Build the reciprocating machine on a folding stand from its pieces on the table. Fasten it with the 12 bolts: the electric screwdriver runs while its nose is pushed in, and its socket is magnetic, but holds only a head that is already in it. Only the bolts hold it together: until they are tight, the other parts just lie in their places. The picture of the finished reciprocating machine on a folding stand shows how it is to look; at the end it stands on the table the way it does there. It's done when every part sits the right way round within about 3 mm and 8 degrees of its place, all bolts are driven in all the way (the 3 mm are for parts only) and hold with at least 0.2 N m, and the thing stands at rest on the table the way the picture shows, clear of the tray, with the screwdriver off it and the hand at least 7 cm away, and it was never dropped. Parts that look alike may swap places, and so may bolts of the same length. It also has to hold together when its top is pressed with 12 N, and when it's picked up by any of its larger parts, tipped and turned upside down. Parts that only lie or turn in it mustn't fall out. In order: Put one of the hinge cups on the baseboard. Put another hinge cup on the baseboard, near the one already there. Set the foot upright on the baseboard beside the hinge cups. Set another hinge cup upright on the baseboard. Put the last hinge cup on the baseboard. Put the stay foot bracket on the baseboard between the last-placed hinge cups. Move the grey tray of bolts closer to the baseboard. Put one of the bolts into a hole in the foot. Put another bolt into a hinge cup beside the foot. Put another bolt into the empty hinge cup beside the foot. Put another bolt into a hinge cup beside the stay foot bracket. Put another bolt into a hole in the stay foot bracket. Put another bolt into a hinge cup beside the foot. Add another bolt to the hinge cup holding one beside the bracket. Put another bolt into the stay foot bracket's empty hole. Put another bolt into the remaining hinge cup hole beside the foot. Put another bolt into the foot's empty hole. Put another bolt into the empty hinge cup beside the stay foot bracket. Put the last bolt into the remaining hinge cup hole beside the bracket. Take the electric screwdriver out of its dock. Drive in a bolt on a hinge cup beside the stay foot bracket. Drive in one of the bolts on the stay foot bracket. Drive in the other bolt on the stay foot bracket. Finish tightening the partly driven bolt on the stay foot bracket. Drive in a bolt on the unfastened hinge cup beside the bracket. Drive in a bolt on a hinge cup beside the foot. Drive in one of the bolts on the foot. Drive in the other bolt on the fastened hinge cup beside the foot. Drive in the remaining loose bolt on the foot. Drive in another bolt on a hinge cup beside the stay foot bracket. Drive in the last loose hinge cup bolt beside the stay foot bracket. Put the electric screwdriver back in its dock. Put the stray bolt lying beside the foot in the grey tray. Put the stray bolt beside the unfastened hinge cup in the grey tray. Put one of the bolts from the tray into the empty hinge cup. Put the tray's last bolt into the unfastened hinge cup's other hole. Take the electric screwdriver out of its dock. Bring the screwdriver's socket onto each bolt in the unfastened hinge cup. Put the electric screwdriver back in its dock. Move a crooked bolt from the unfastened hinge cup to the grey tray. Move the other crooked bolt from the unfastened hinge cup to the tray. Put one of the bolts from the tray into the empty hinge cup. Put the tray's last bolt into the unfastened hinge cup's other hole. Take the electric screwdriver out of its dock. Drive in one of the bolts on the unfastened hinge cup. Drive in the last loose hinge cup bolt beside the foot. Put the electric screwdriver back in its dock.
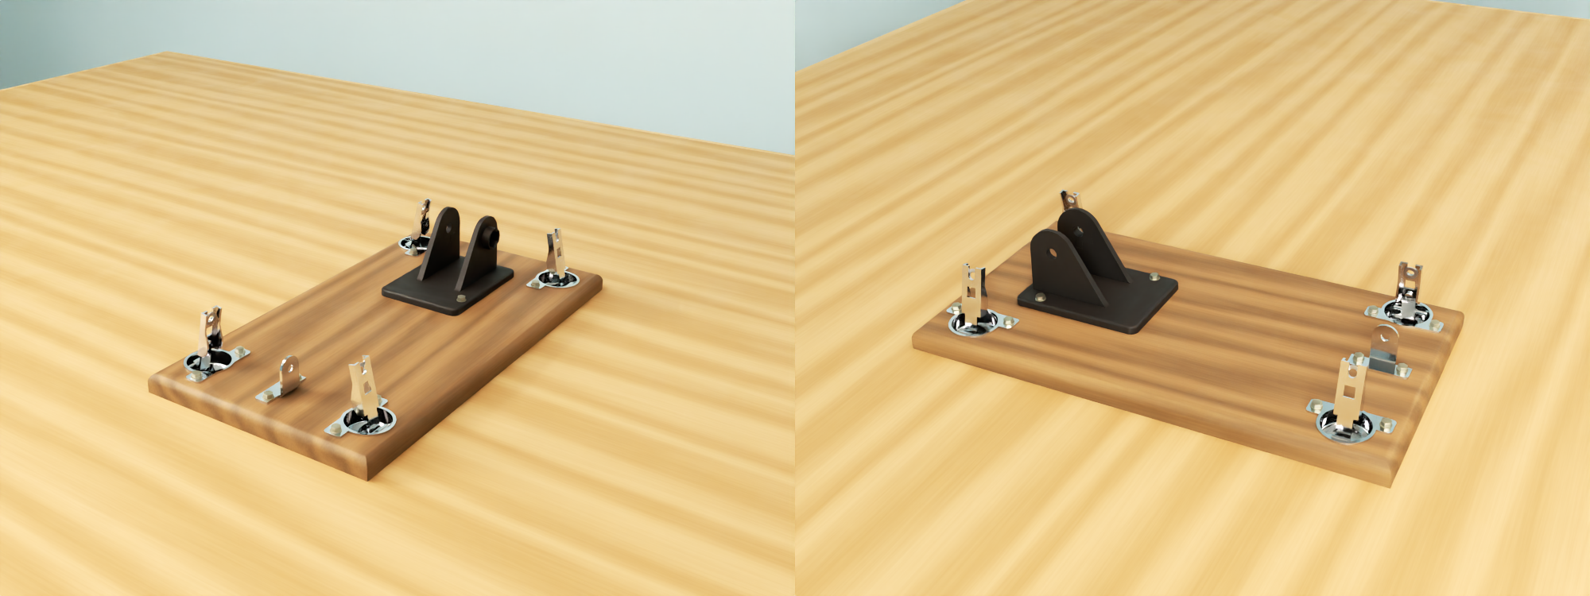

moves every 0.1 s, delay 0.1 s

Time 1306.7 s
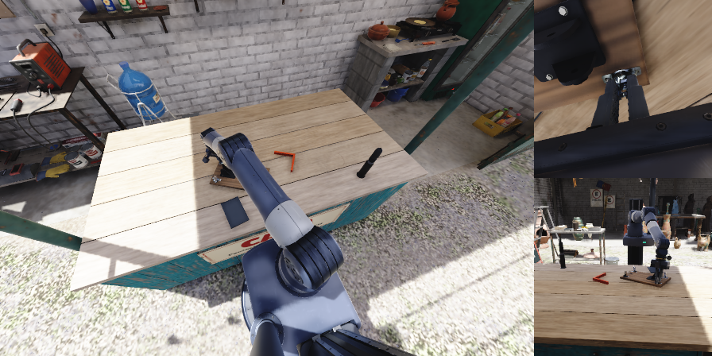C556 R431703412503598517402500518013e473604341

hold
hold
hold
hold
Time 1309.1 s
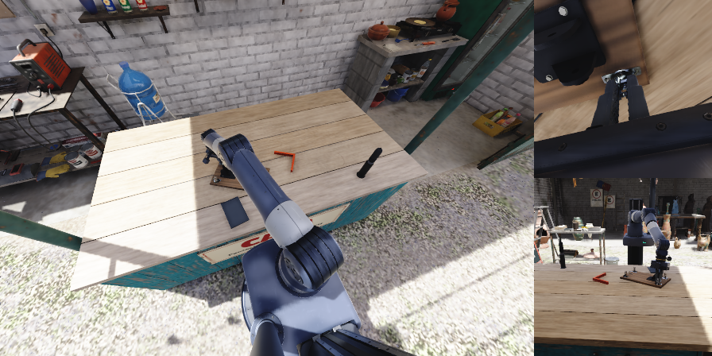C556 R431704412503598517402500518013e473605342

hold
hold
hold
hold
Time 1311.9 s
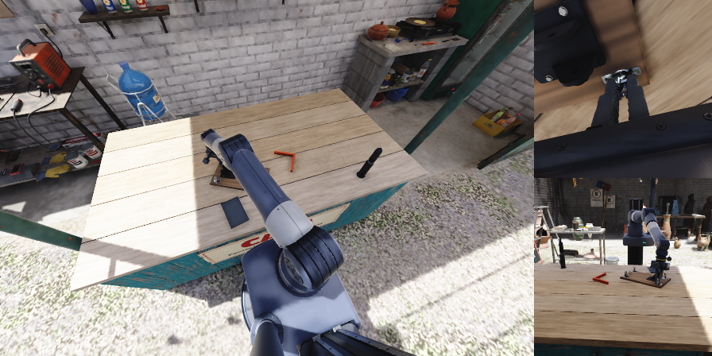C556 R431704412503598517402500518013e473605341

R501500500
R501500500500499500514
R501500500500499500513
hold
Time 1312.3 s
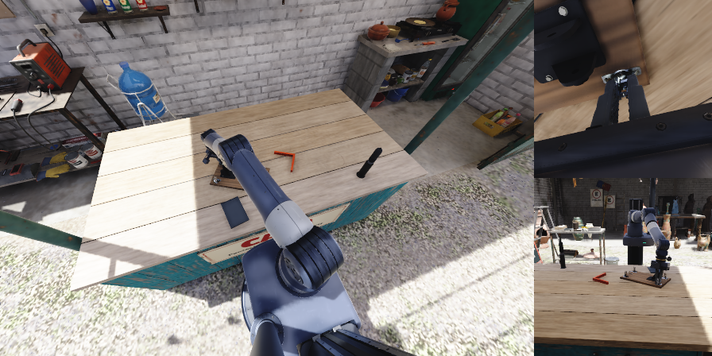C556 R430704412503598517402500518018e473606342

hold
R501498499
R501497499
R501495499
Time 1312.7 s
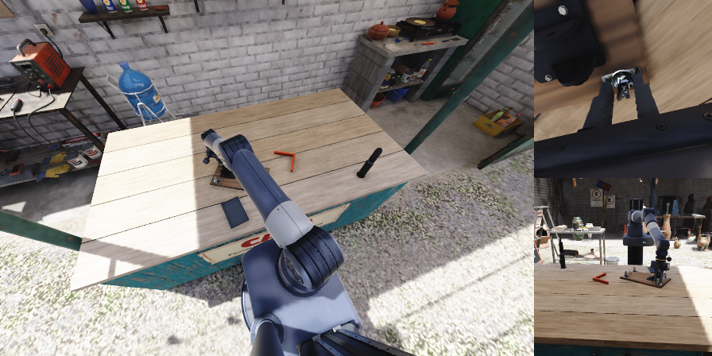C556 R431704412503598517402500517026e473606342

R501493499
R501491500500500501528
R502488499
R502487498
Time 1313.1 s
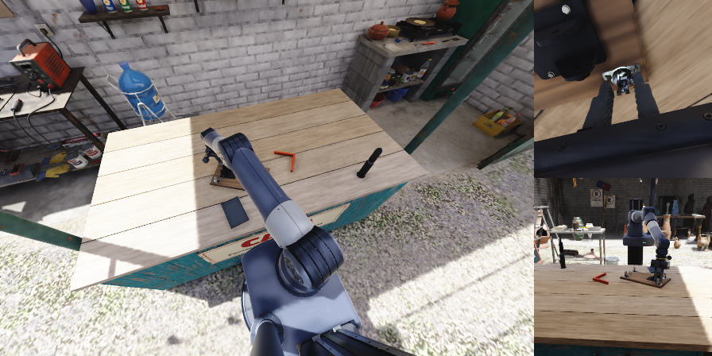C556 R431702412503598517401500517031e473603341

R501487498
R500489498
R500489498
R501489498
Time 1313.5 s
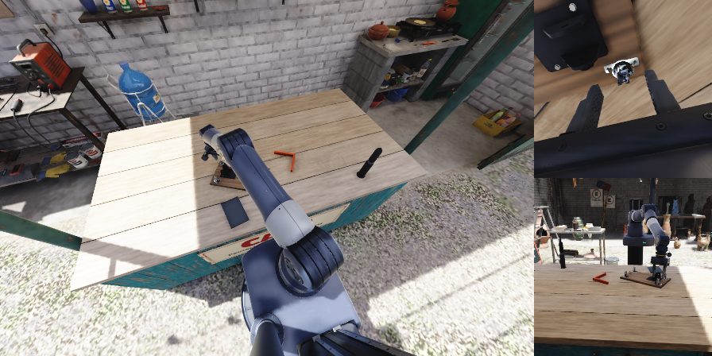C556 R431697412503598517401500517054e474599341

R501490498
R501492498
hold
R501498499
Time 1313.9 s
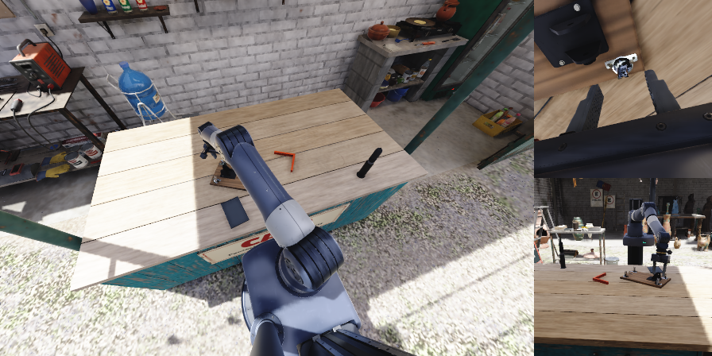C556 R430693411503598517401500517054e474595340

hold
hold
hold
hold
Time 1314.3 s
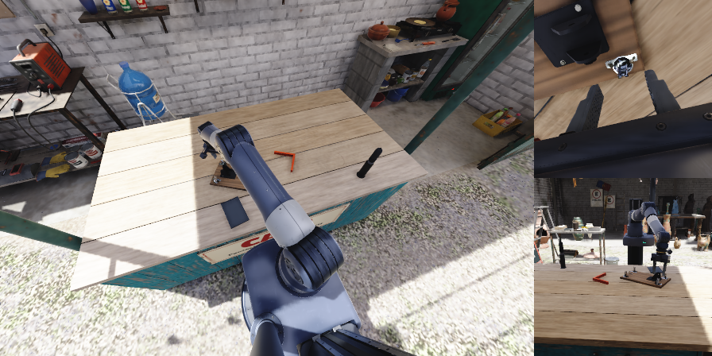C556 R430693411503598517401500517054e474595340

hold
hold
hold
hold
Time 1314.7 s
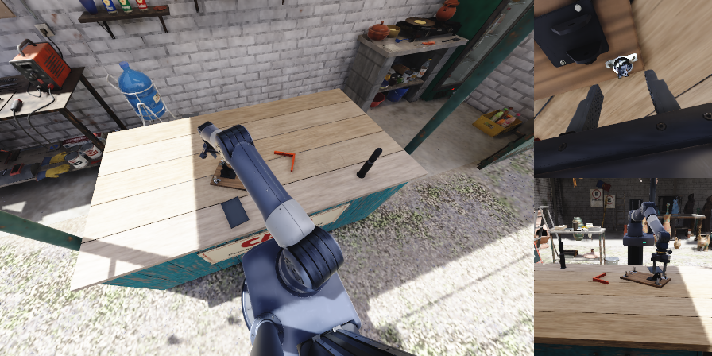C556 R430693411503598517401500517054e474595340

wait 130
R502497500
R503490500
R506485502500502500500
R512484504499507500500
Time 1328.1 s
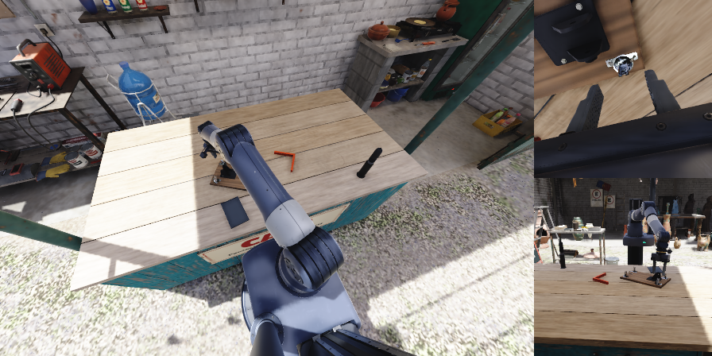C556 R431692411503598517401500517054e474594340

R516487506499511501500
R517490506499514502500
R518493506499517502492
R518496506498518502500
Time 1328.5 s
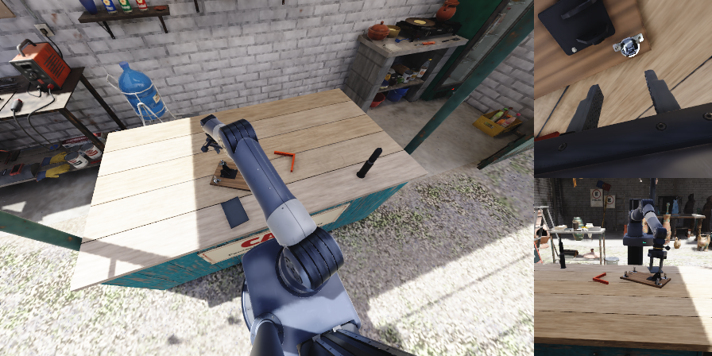C556 R436686414504599515405499532054e477590341

R517498506498518502500
R516499506499518502492
R517499506499518502500
R516500505498517502492
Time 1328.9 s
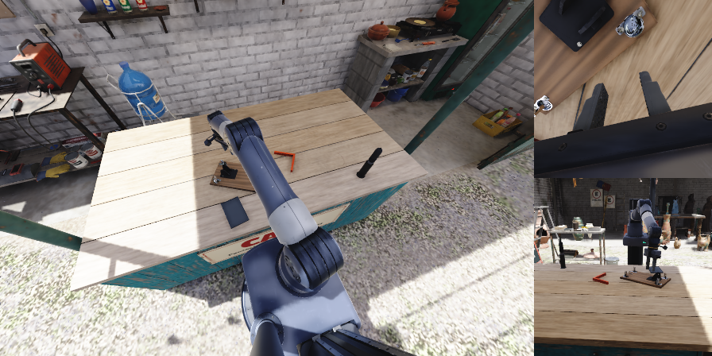C556 R444685417505599512418497557038e481591344

R516500505498518502500
R515500505499518502492
R516501505499518502500
R516502505498518502500
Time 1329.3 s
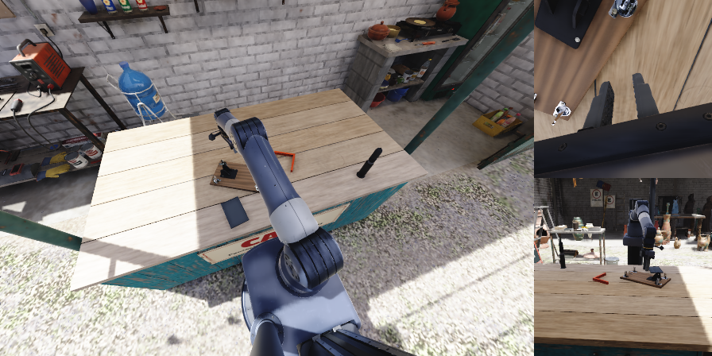C556 R450685420505600508436497577023e484592346

R515502505498518502500
R515502506499518502500
R515502505499518502500
R515502505499517502500
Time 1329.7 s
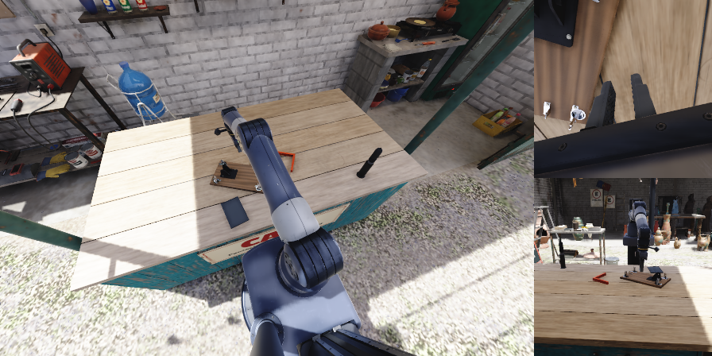C556 R457687422504600504460498592023e488595349

R514502505499517502500
R513502504499516502500
R512502504499514502500
R509501503499512502500
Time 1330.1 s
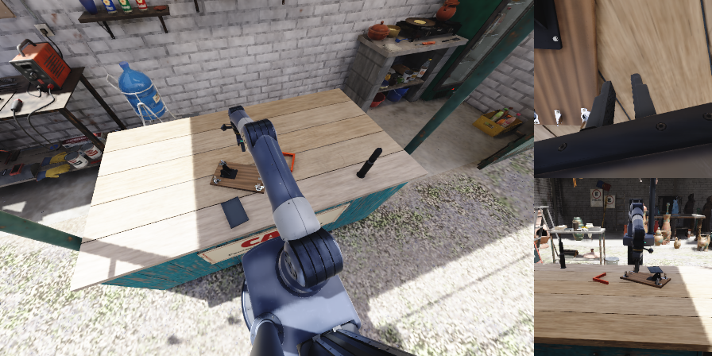C556 R463688425502600502485499599023e492597351

R508501502499510501500
R506501501499507500500
R504500500500504500500
R502499500
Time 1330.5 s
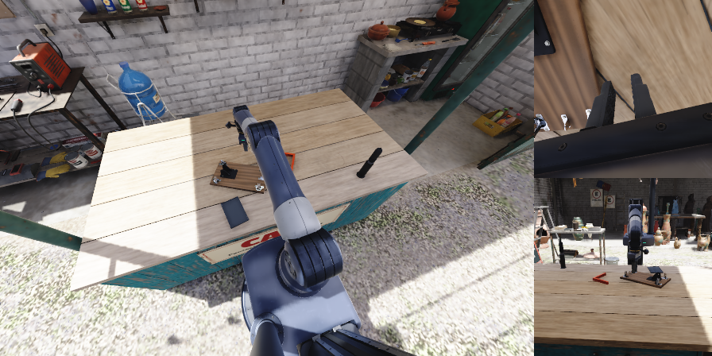C556 R466689426500600500500500600023e494600352

hold
hold
hold
hold
B500507500
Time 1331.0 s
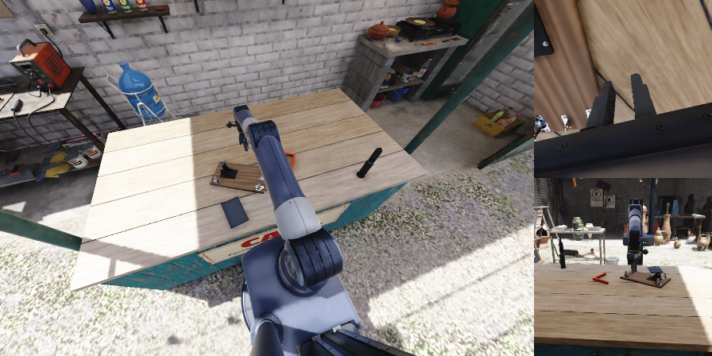C556 R466689427500600500502500600023e494599352

B500520500
R498499498500500500500 B500536500
R498499498 B500547500
B500555500
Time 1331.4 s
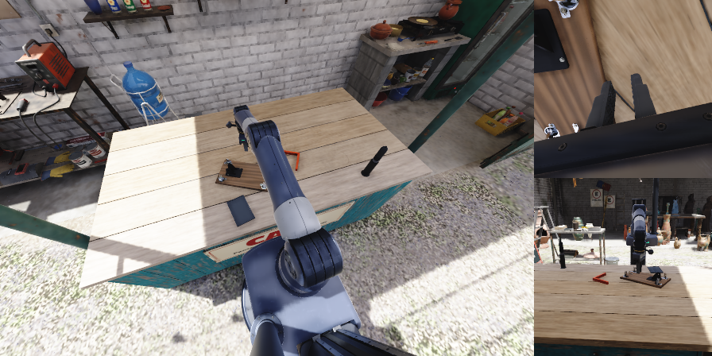C556 R467690426500600500504500600023e496600352

B500558500
B500555500
B499548500
B499537500
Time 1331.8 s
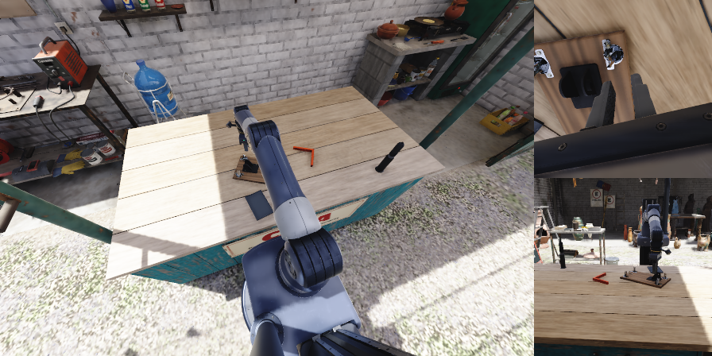C556 R470688428500600500504500600023e499598354

B500523500
hold
hold
hold
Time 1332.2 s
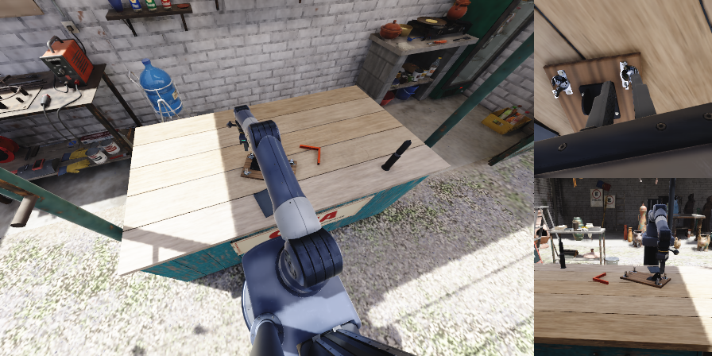C555 R475686432500600500504500600023e501596357

hold
hold
hold
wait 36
R501499499500498500500
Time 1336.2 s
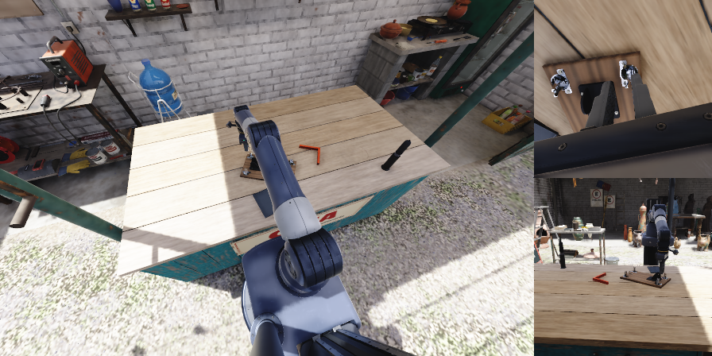C556 R474690430500600500504500600023e500600355

R500500499500495500500
R500500499500493500500
R500501499500491500500
R501503499500489501500
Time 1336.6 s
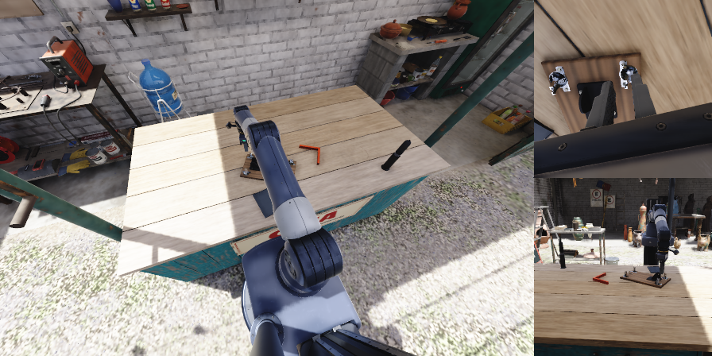C556 R474690430500600500497500600023e500601355

R501507499500488501500
R501512500500490500500
R500515500500493500500
R500514499500496500500
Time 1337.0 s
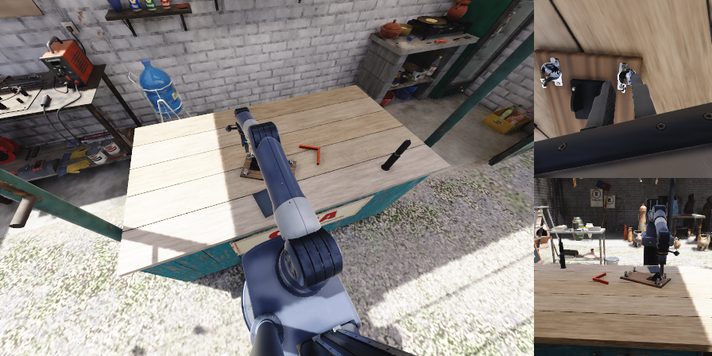C556 R474694430500600500481500598023e500603355

R500510499
R500505499
R501501499
hold
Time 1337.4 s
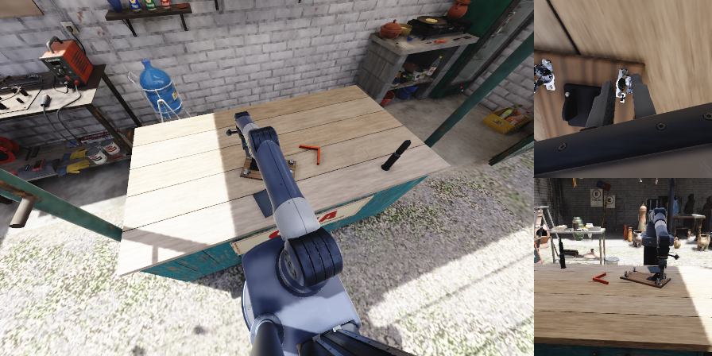C556 R473699430500600499477500597023e500607356

hold
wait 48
R500500499501500500496
R501506499501499500500
R501513499500499500496
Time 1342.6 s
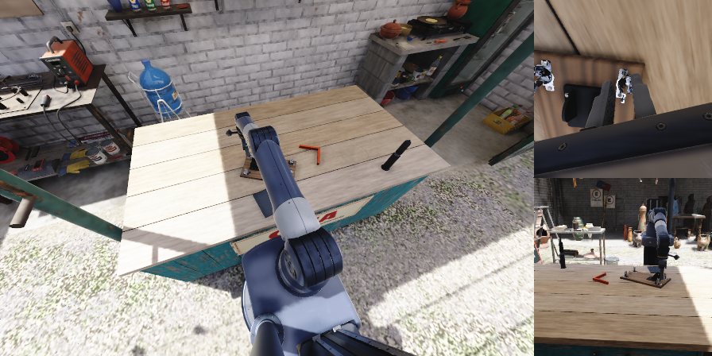C556 R473699429500600500477500597019e500606355

R501516500500499500496
R500514500
R501510500500499500496
R501508500500499500505
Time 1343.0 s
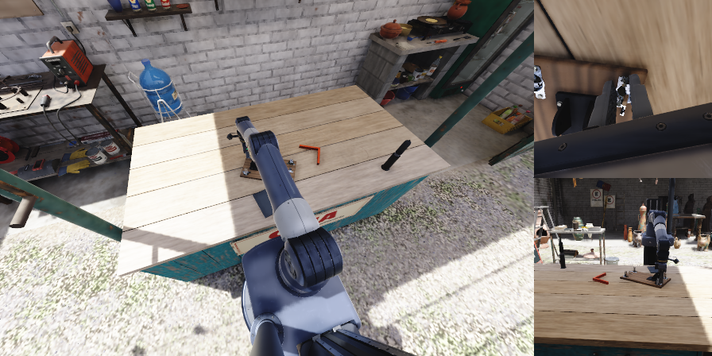C556 R473706429500600500476500597019e500612356

R501506499
R500504499501499501500
hold
R501499499500500500500
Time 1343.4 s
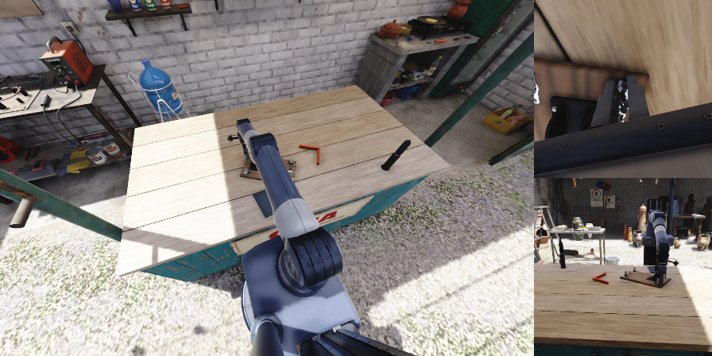C556 R473708430499600501474499597014e500614356

R501499499
R501499499500500500496
hold
hold
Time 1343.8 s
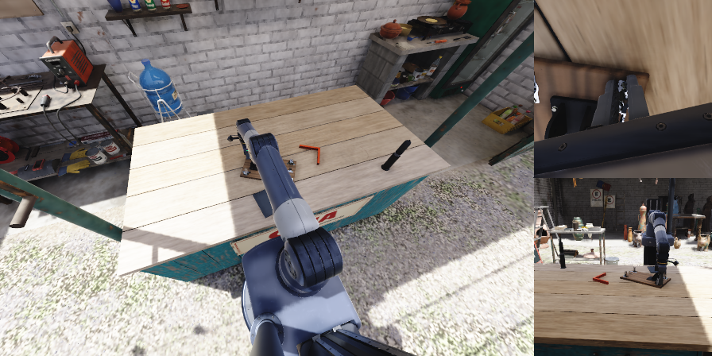C556 R473708430499600500474500597009e500614356

R500499500500500500497
hold
hold
hold
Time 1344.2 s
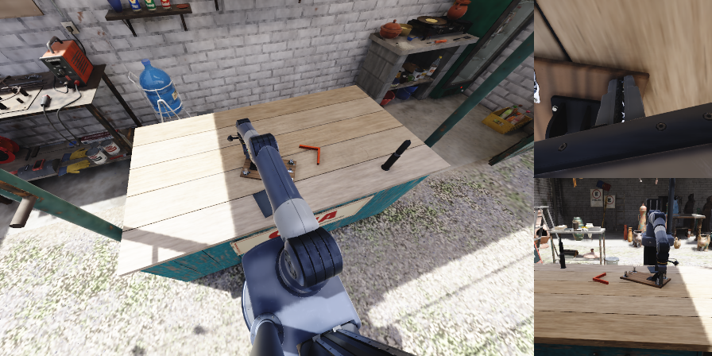C556 R473708430500600500474500597007e500615356

R501500499
hold
hold
hold
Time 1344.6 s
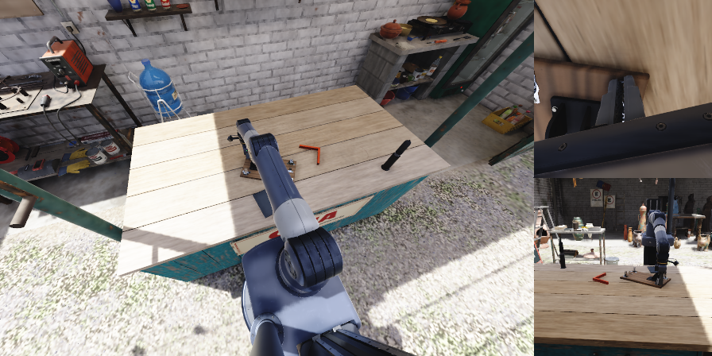C556 R473708430500600500474500597006e500615356

hold
R501499499501500496500
R501499499502500493500
R500499499502500491500
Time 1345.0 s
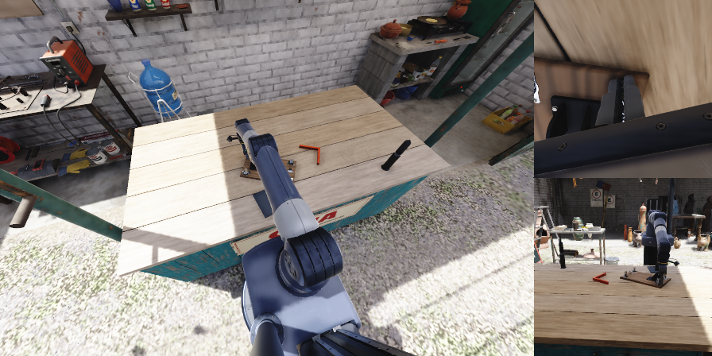C556 R473708429504600501474500597006e499615356

R501499500502500492500
R501499500502500494500
R502497500501500496500
R502496499
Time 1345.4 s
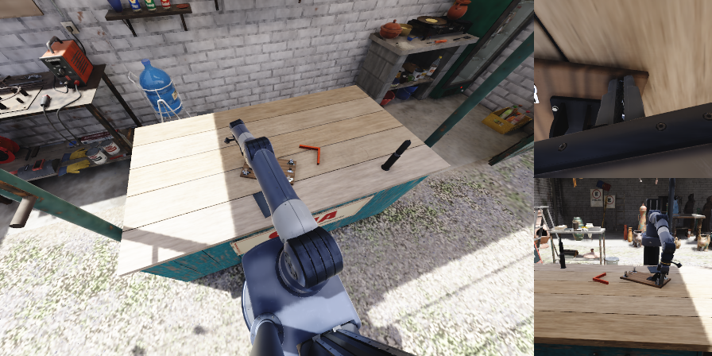C556 R474708430514599504474500597006e496617354

R502497499
hold
R501498500
hold
